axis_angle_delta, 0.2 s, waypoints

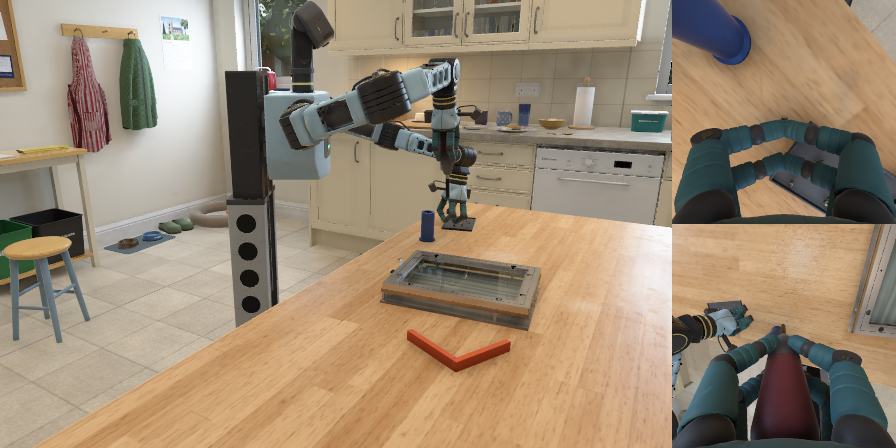R 446 -126 273, 12 21 -97, -36 -90 -24, 7, tips 19 -12 129, 19 12 129, -19 11 128, -19 -12 129. L 499 68 20, -16 -13 -98, -25 96 -9, 0, tips 19 5 108, 19 -5 108, -19 -5 108, -19 5 108. Base. Camera 198 -1501 485, -4 96 -28, 100 3 -1

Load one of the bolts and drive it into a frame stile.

right position: -0.1 0.0 0.1; rotation: 0.04 1.00 -0.04 0.5; gripper: 0.0; thumb: -0.2 1.0 -0.4; index: 0.3 -2.0 -1.1; middle: 0.3 -1.8 -1.0; ring: 0.3 1.9 -1.0
left position: -0.9 1.9 1.4; rotation: -0.49 0.68 0.54 19.5; gripper: 0.0; thumb: 0.0 -0.9 -0.8; index: -0.1 1.4 -1.2; middle: 0.0 1.4 -1.2; ring: 0.0 -1.4 -1.3
base: 0.0 0.0 0.0
